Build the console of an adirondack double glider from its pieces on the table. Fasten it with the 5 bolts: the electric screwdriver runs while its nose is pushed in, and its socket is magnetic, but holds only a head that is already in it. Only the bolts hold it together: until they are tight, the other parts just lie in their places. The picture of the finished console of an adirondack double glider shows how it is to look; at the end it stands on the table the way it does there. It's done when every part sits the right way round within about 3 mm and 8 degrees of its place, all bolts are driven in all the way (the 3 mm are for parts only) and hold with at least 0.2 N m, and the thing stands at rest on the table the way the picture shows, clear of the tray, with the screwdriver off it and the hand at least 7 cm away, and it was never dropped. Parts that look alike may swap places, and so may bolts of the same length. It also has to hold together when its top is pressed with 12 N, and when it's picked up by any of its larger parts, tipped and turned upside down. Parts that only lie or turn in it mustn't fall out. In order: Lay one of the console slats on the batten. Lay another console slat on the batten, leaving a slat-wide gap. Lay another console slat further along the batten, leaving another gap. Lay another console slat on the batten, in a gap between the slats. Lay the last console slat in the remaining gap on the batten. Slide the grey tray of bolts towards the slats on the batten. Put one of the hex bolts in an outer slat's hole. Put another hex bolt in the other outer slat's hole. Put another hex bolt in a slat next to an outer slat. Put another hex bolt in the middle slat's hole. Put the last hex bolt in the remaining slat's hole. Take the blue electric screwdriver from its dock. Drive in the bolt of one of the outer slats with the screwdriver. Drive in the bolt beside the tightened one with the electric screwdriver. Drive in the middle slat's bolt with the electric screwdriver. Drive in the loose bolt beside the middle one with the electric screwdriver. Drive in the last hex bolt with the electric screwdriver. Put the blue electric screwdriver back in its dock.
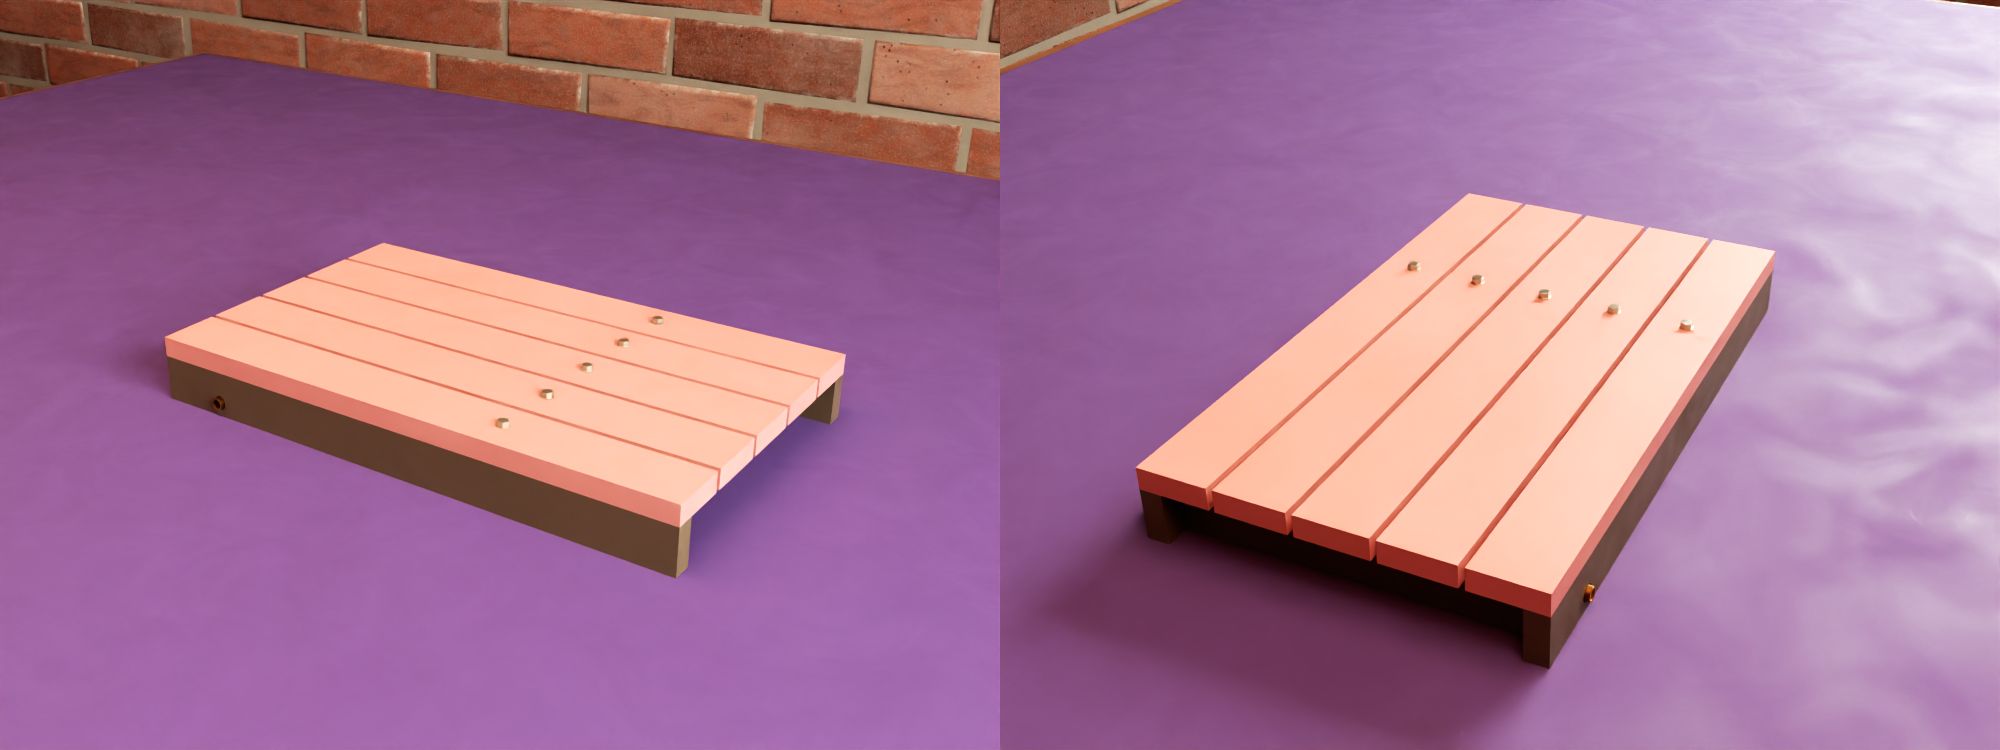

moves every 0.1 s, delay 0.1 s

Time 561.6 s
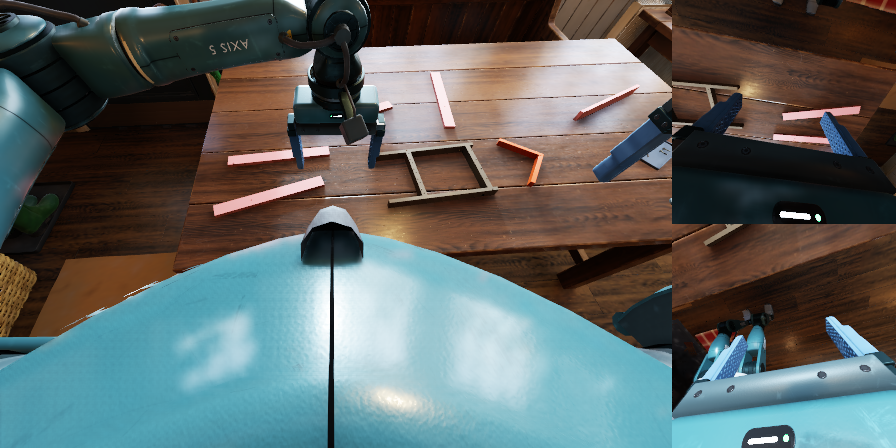C560 R597560300500600500600500500110e638532242 L504587328500600500400500499110e431538312 E499560

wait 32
E500492
E501470
E502445
E502431
E502439
hold
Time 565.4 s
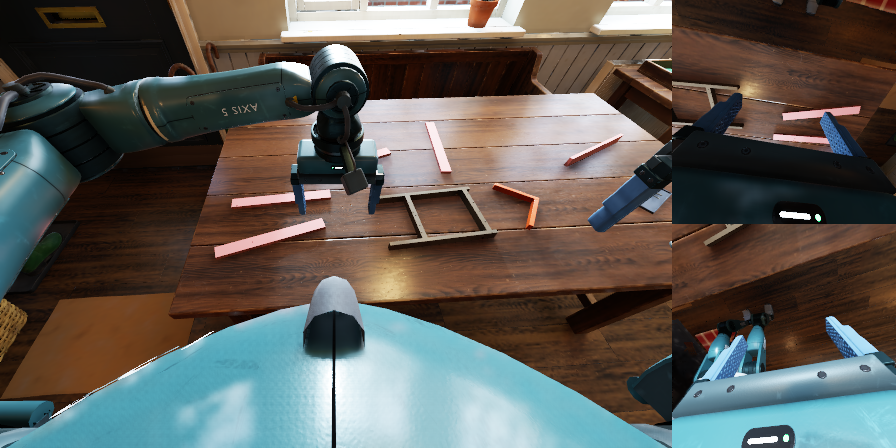C552 R598564297500600500600500501110e639535240 L505590325500600500400500499110e431541309 E500547

hold
hold
hold
hold
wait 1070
R500500500500500500460 L500500500500500500460
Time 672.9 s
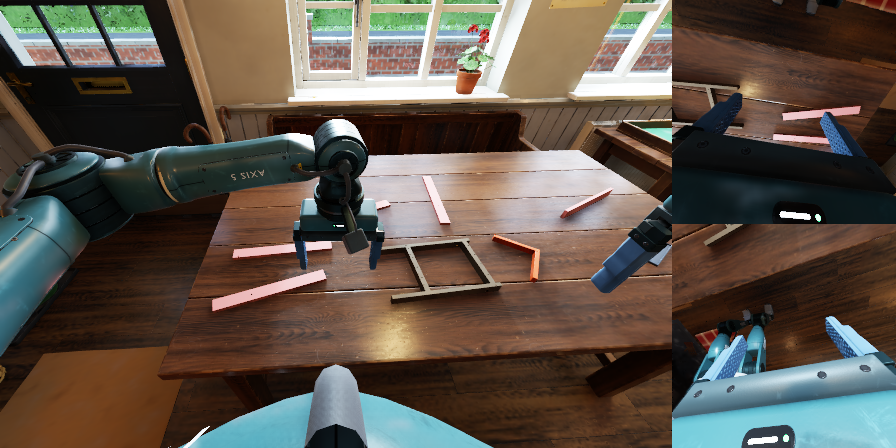C542 R592565297500600500600500499110e633537239 L500591327500600500400500501110e426542312 E500542

R498503504502501501460 L496500500501498500460
R495507510505502502460 L490501501503496499460
R489514520510505503460 L478501503506493497460
R483519530515508505461 L466501505508489496461
R479523536518509507500 L458501506510487496500
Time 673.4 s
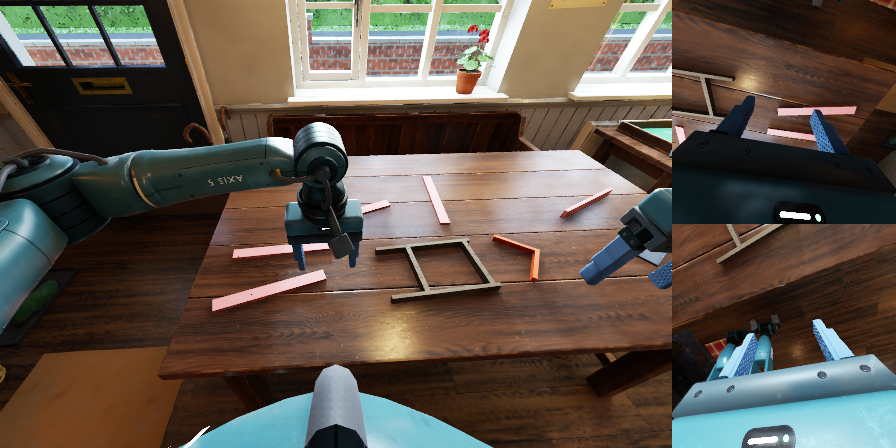C542 R588571305496599514600506492069e632534238 L490592328503600509401504490069e415543309 E500542

R478525539520509507500 L455501507511485495500
R478526542521510508500 L454501507511484495500
R479526544521510508500 L454502508511485494500
R480527543520510507500 L453501508511485493500
R481525540519509507500 L452498509511485493500
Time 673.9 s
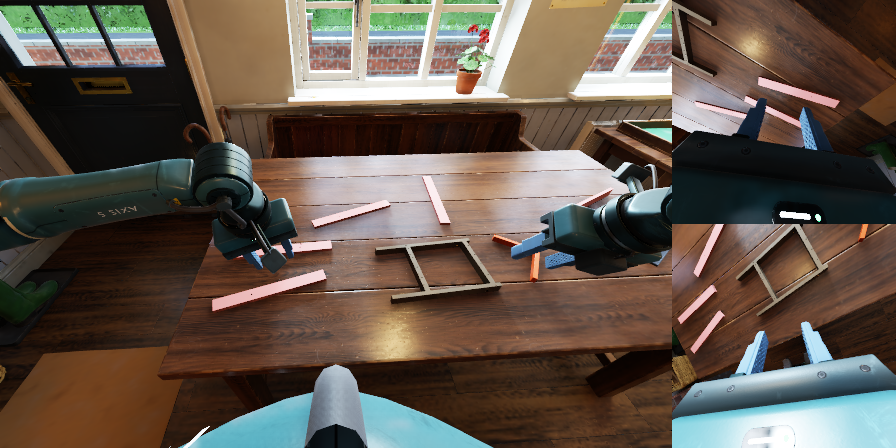C542 R577585327489586549595524479048e631549243 L465592333509595531408520465048e389544293 E500542

R485519531515507505500 L451499508511485493500
R491512519510505503500 L450500507511486492500
R496506509 L451500506511486491500
R499502503502501501500 L453499506511486491500
L457499505510487492500
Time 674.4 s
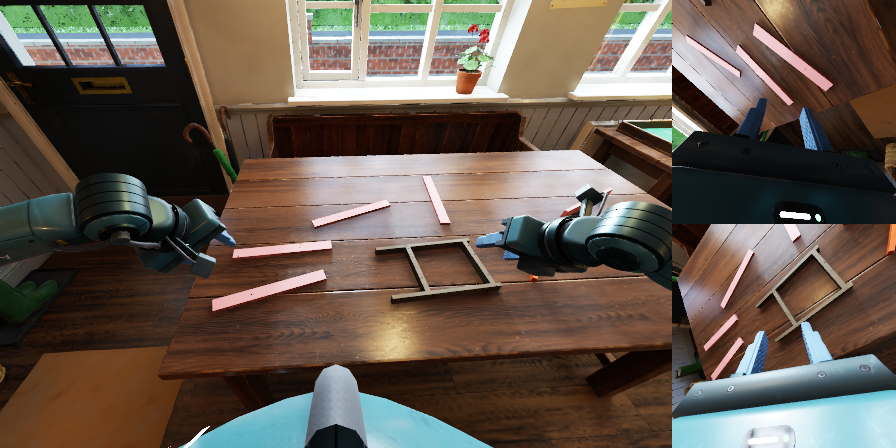C542 R573591337489577563592533477048e628560246 L439592337512584553426543449048e370544266 E500542

R500500500500500500500 L461499504509488492500
L471500503507491493500
L480500502505494496500
L490500501502497498500
hold
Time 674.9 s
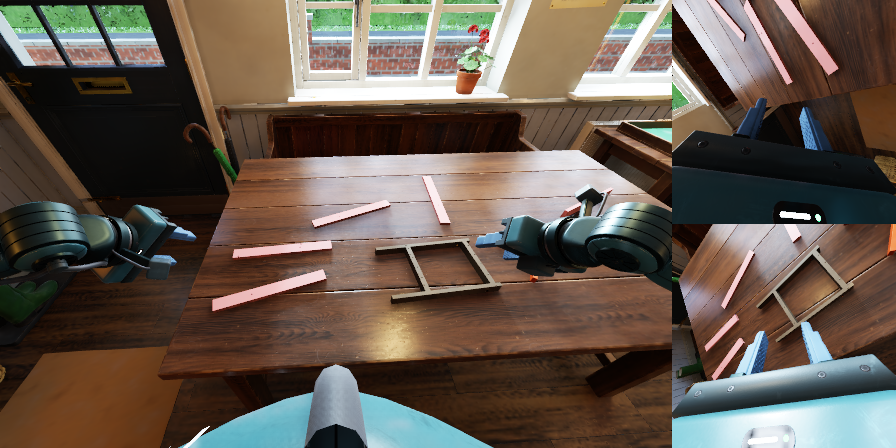C542 R573591337489577563592533477048e628560246 L425591338512576563439556444048e365542251 E500542

hold
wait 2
R500502500 L500502500
R500506500e500505500 L500506500
R501511500e500511500 L500511500
R501516500e500516500 L500516500e500515500
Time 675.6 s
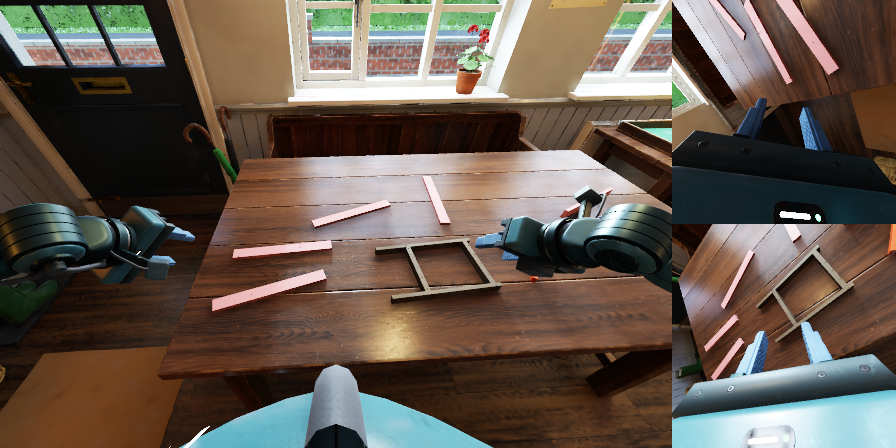C542 R573593337489577563592533477048e628563246 L425593338512577563439556444048e365544251 E500542

R500520500e500520500 L500519500e500519500
R500524500e500525500 L499524500e500524499
R500528500e500529500 L500529500e500529499
R500531500e500532501 L500531500e500532500
R500533500e501534501 L500533500e500534500
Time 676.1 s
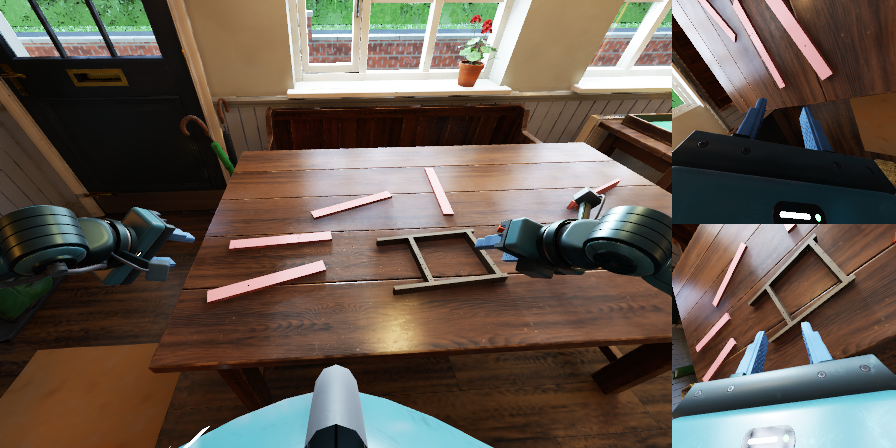C543 R575599335488577563592532478048e631569244 L427599334511577563439556443048e368550247 E500542

R500536500e502537502 L500536500e499536500
R500535500e504538503 L500536500e499536501
R500535500e506539504 L500536500e498536501
R500535499e507539506 L500534500e498536501
R501534499e509538507 L500533500e497535502
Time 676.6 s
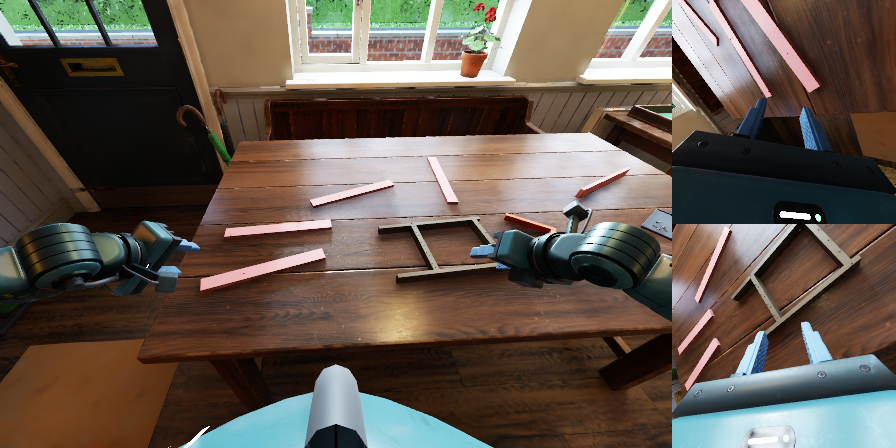C542 R574606336489577563592532477048e628576244 L426607336511577563439555443048e367558248 E500542

R501531499e511537508 L500531500e496532503
R500527500e512534509 L500527500e496529503
R500524500e513531510 L500523500e495526503
R500520499e514528510 L500519500e495522504
R501514499e514523510 L500515499e495516504
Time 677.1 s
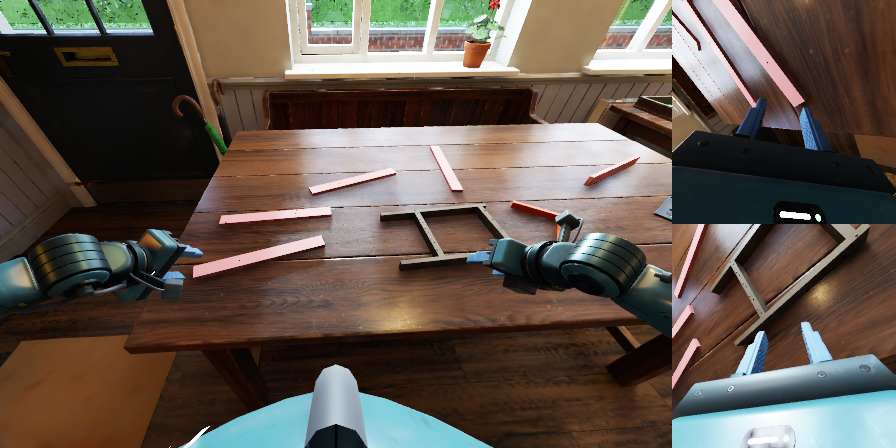C542 R572610335489577563592532477048e624578243 L424610336511577563439555443048e365561248 E500542

R501509499e513517510 L500509499e495511503
Re512510509 L499504500
Re510506508 Le497502502
Re507503506
Le498495501
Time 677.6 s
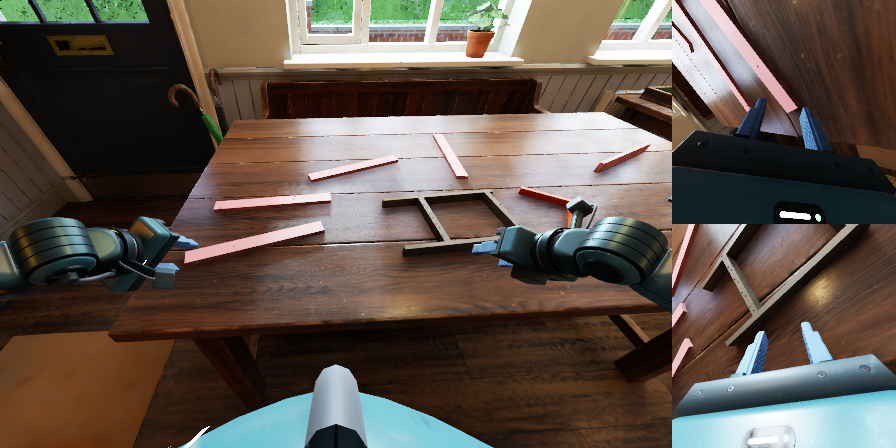C542 R571601336489577563592532476048e626570245 L423602337512577563439556444048e363553250 E500542

R500500500
hold
hold
hold
hold
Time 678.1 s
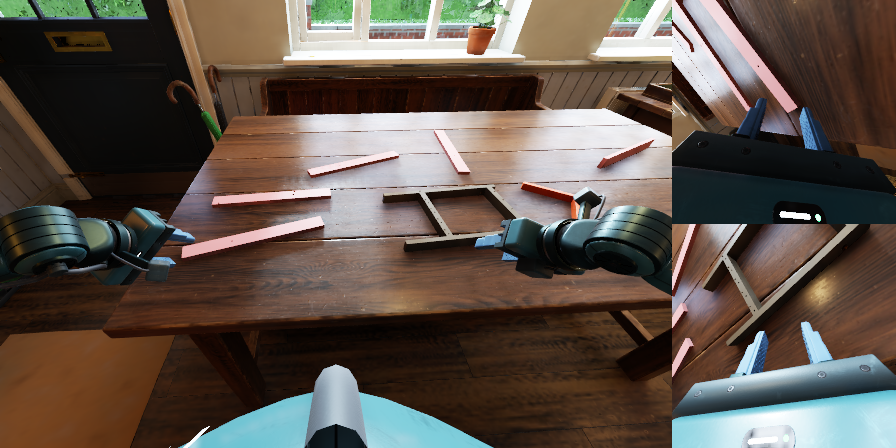C542 R571592336489577563592533476048e626560245 L422592338512577563439556444048e362542251 E500542

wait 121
R500499500 L500499500
R500494500 L500495499
R501487501500501500484 L500489499
R509480508498505498500 L500478499500498499500
R518477517496510497500 L499467500500495496500
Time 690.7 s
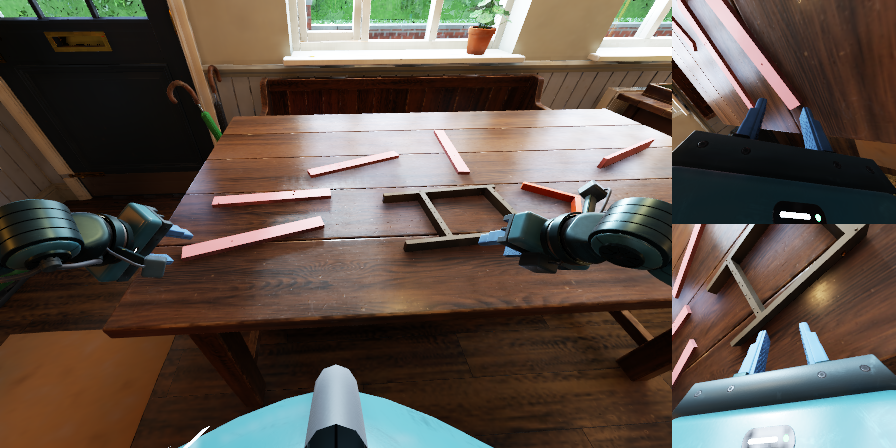C542 R572587337492577563591531473033e625560248 L422587337511576563440556443048e362541250 E500542

R529484529494516496500 L499459502498488490500
R537494537492521495500 L499454502497481484500
R540501539492522493500 L500454501497478481500
R541503538493523492500 L499454500497476480500
R540503536494523492500 L499454501496474479500
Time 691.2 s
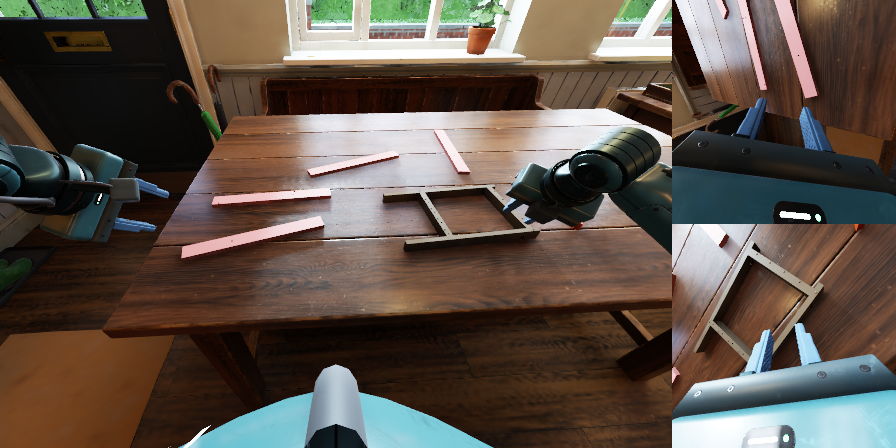C542 R592583356521585549577517439032e615566269 L422562338511576564480565426048e362538252 E500542

R538503534495523492500 L500454501496475480500
R536502534496522491500 L501457501497477481500
R534502533497521491500 L502462501498479483500
R527501525498516493500 L501472501498485488500e504492512
R519501516499510495500 L501483500499491492500
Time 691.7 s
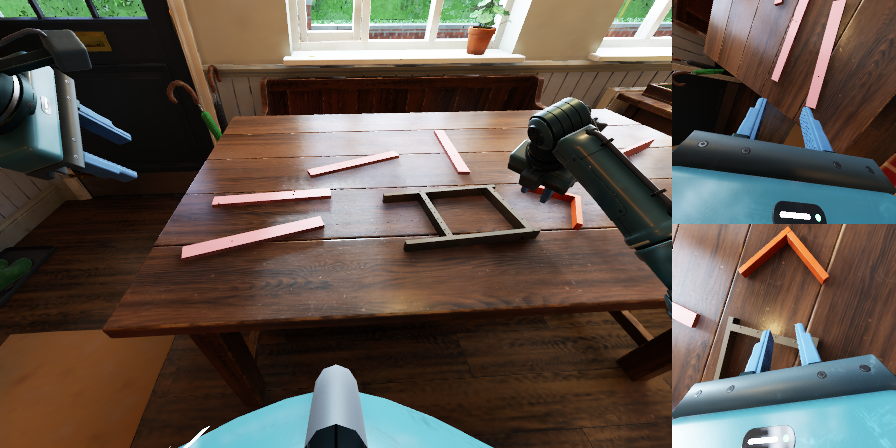C542 R610584373547584529550502413032e602562288 L422541338511576564531558425048e365535261 E500542

R511500508500505497500 L500491499500495496500
hold
hold
hold
hold
B500499500
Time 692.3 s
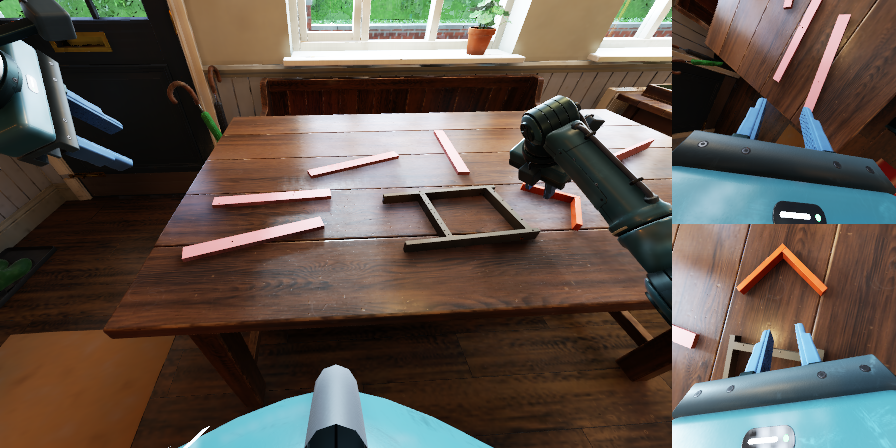C542 R612585375550582526546500411032e600562290 L422539338511576564537557426048e365534262 E500542

B502497500
B504494500
B506490500
B508486500
B510483500
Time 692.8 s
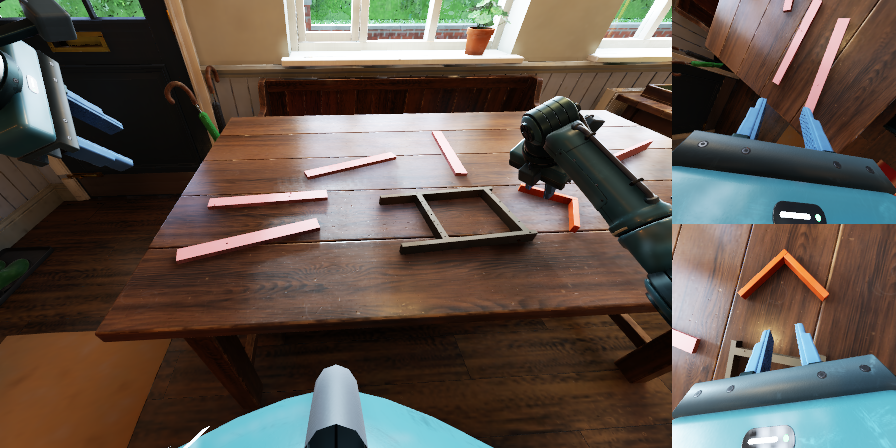C542 R618587375550582527546500411032e607565291 L428542338511576564537557426048e372537261 E500542

B512480500
B513477500
B515474500
B517471500
B518469500
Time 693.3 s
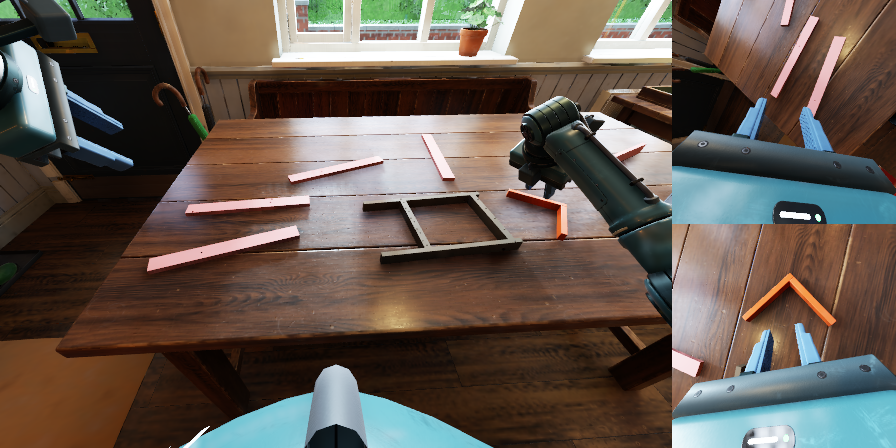C542 R618589376550582527547500412032e607566292 L428543338511576564537557427048e372538262 E500542

B519468500
L500500500 B520466500
B521464500
B522463500
B522463500
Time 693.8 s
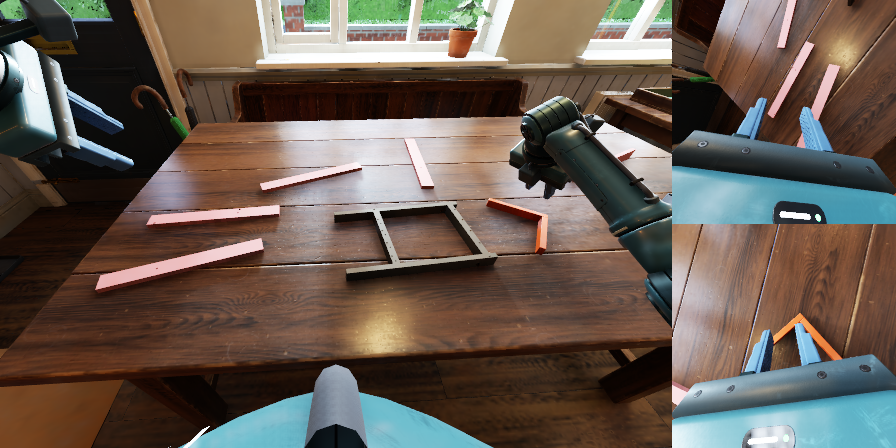C543 R622589378550582527547500412032e611566294 L432543340510576564537557427048e376538263 E500542

B522462500
B523461500
B523461500
B522462500
B522462500
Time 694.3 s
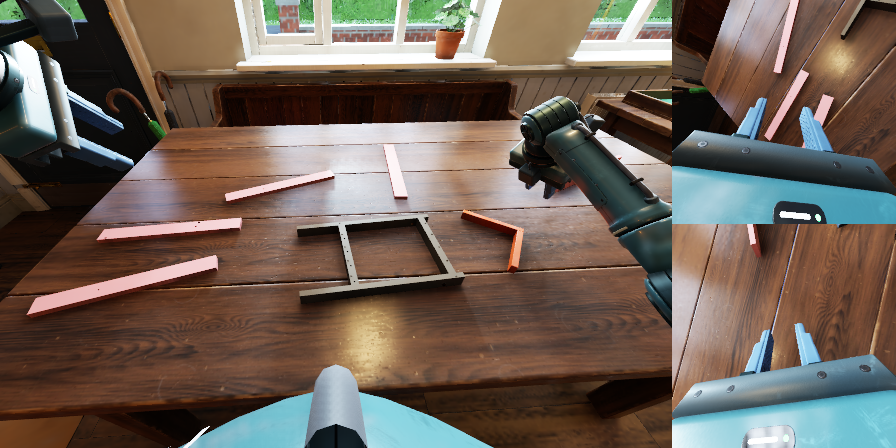C542 R620589376550582527547500412032e608566292 L430543338510576564537557427048e373538261 E500542

B522463500
B520465500
B520466500
B519469500
B517471500
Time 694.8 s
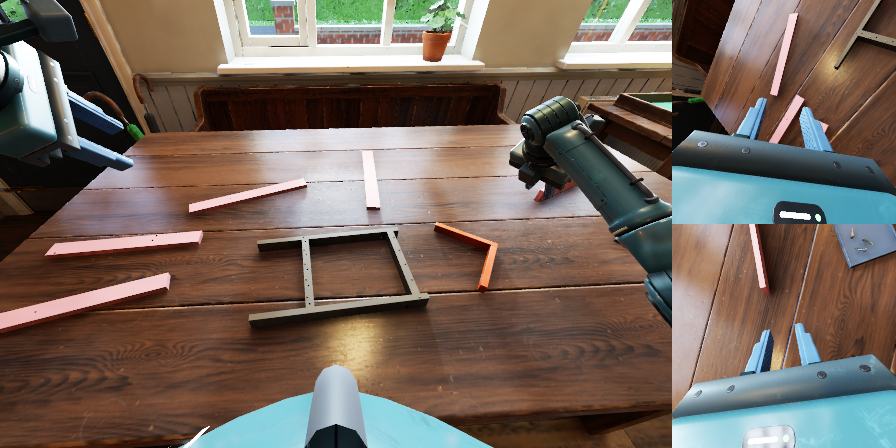C542 R620589376550582527547500412032e608566291 L430544337510576564537557427048e373539260 E500542

B516473500
B514475500
B513478500
B511481500
B509484500
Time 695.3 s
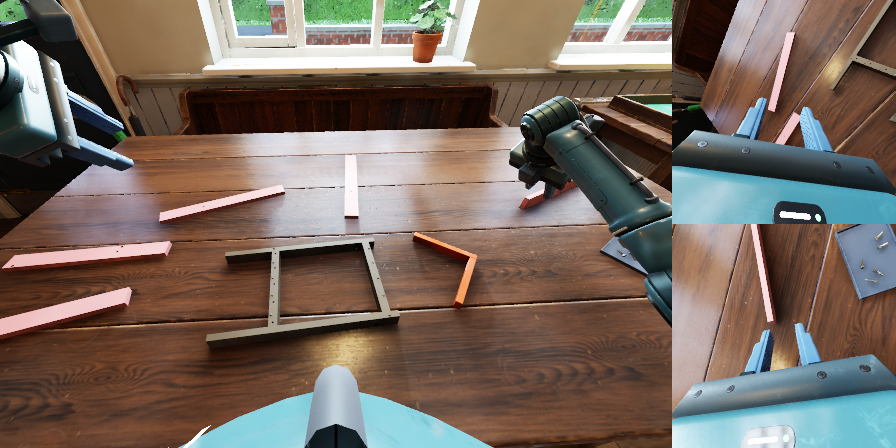C542 R618589377550582527547500412032e607566292 L428544338510576564538557427048e372539260 E500542

B507488500
B506491500
B504494500
hold
hold
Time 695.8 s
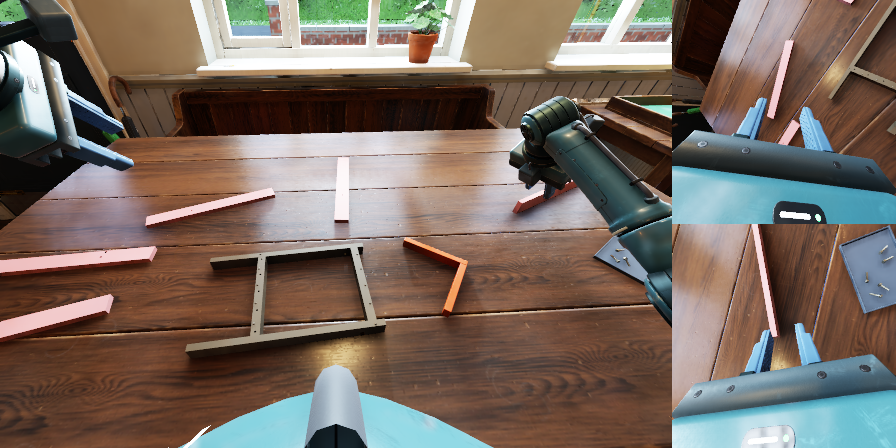C542 R616589374550582526545500411032e603566289 L426543338511576564536557426048e368538262 E500542

hold
hold
hold
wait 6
R500500502
R501500506
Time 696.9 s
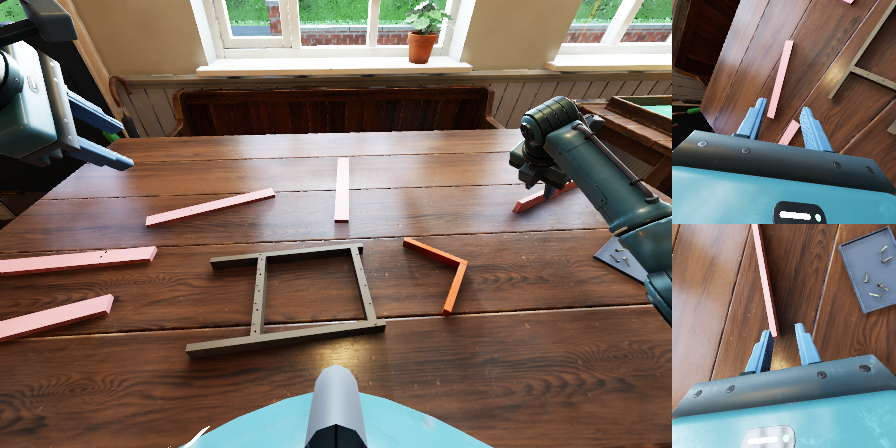C542 R616588374551582526545500411032e603565290 L425543338511576564536557426048e368538262 E500542

R503502512
R505505519
R505510519
R503517513
R502518506
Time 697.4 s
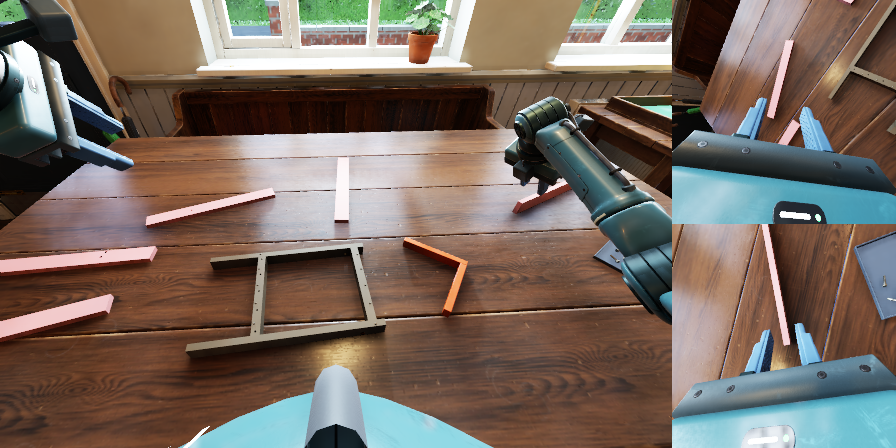C542 R618593382551582526545500411032e597564295 L425543338511576564536557426048e368538262 E500542

R501515502
R500509500
R500504500
hold
R500500500
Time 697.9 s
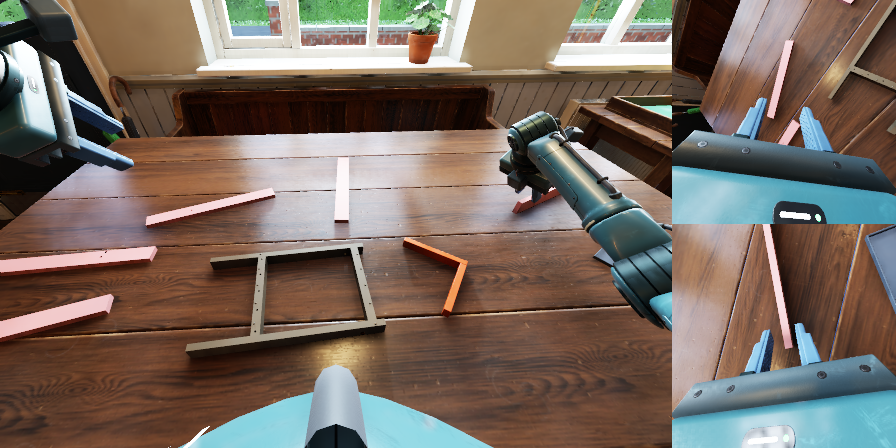C542 R618597382551582526545500411032e597565294 L425543338511576564536557426048e368538262 E500542

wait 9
R500501500
R499505499
R499510499
R499514499
R499515499
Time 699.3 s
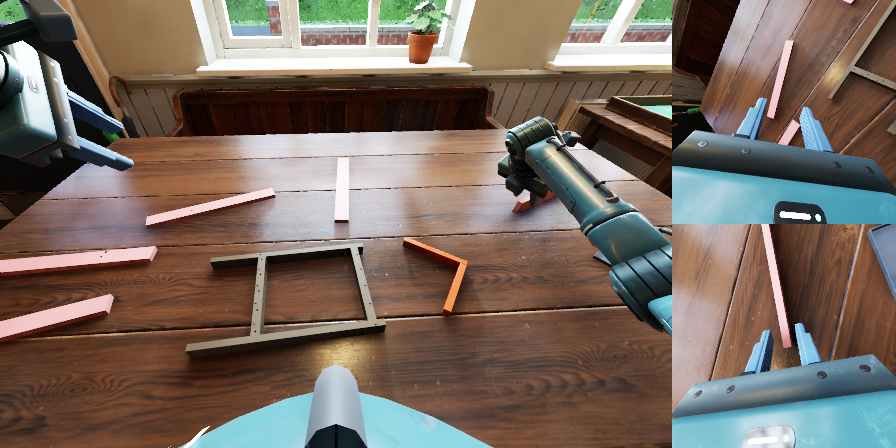C542 R618601382551582526545500411032e597567294 L425543338511576564536557426048e368538262 E500542

R499513499
R500508500
R500504500
R500503500
hold
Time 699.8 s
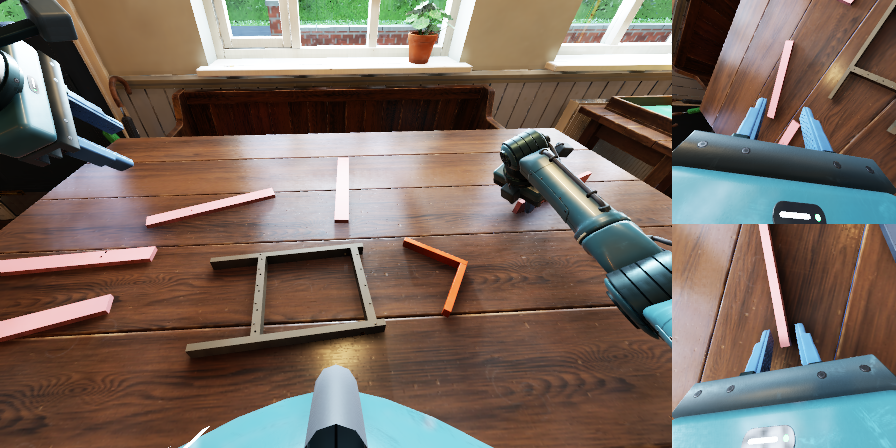C542 R618605382551582526545500411032e596569293 L425543338511576564536557426048e368538262 E500542

hold
R501500500500500500468
hold
hold
hold
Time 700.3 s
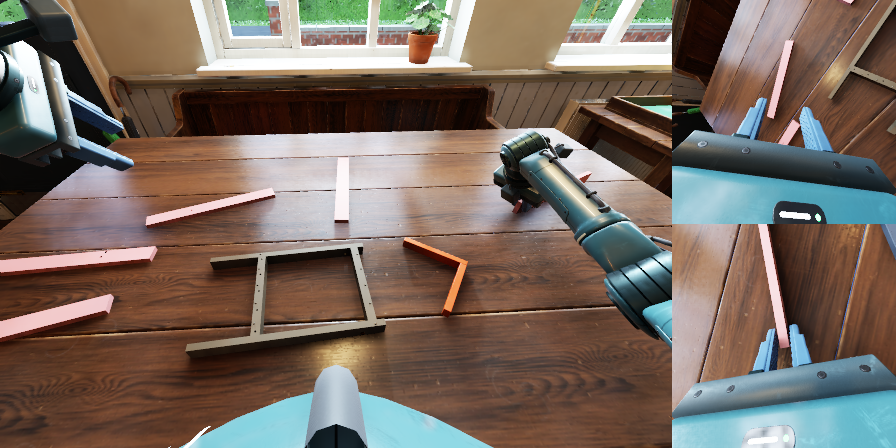C542 R618606382551582526545500411011e596569293 L425543338511576564536557426048e368538262 E500542

hold
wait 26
L501500500
L505500503498502499500
L512501507496504498500
L524503513492507495500
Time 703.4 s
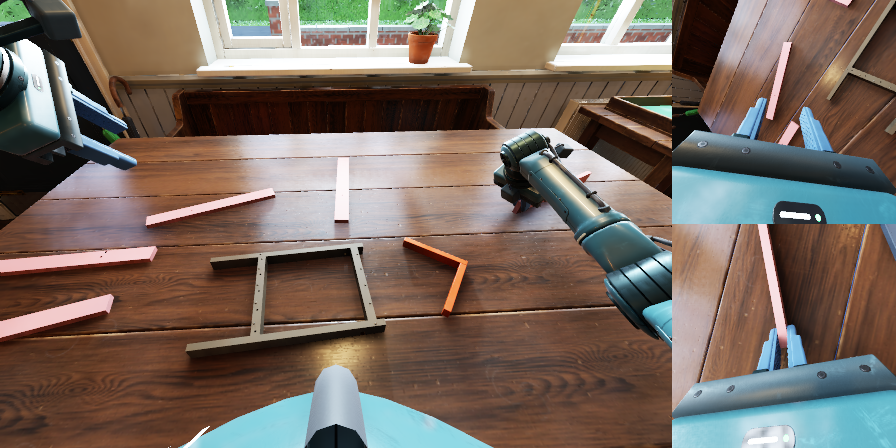C542 R618606382551582526545500411010e596569293 L428543340514578561535554423048e369538266 E500542

L536505518489510493500
L543505522487512492500
L546504523486514491500
L545504523486514491500
L544503523486514491500
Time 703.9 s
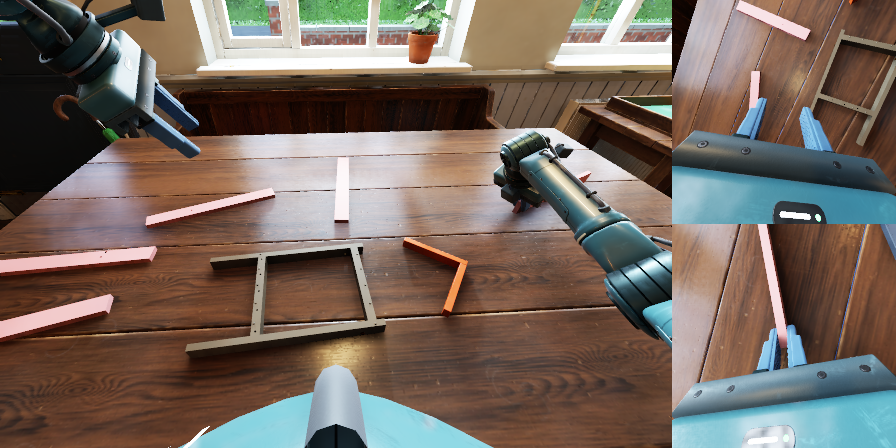C542 R618606382551582526545500411010e596569293 L451546351538586534521528406048e384538288 E500542

L544501524486514490500
L543500524486513490500
L540504520488511492500
L535509515491509493500
L527515509495506495500
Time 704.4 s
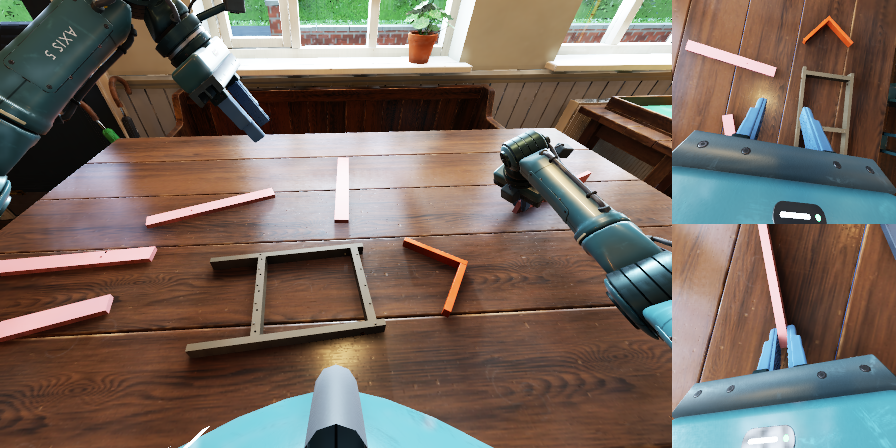C542 R618606382551582526545500411010e596569293 L473548361556583502501502400048e407538305 E500542

L519518505
L514517502
R500499500 L511513501500500500500
R500493500 L506508500
R500485500
